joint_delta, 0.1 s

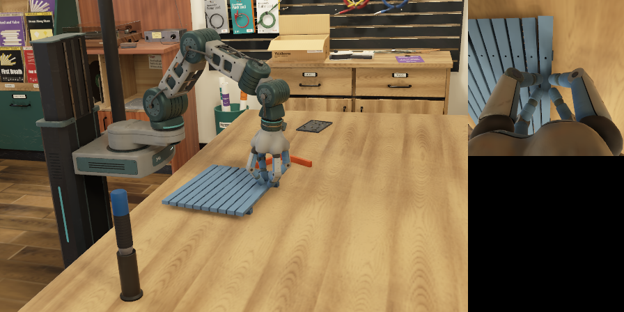R joints 8 16 36 85 0 66 29, 607 -191 803, -10 5 -99, 60 -80 -10, 22, tips 0 -21 156, 20 0 156, 0 20 156, -21 0 156. Torso joints 474. Base. Camera 994 -1666 1400, -30 90 -32, 95 30 -5

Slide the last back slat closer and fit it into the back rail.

R500500500499499501501485t500501500i498500499m500498499r501500500 B500500500
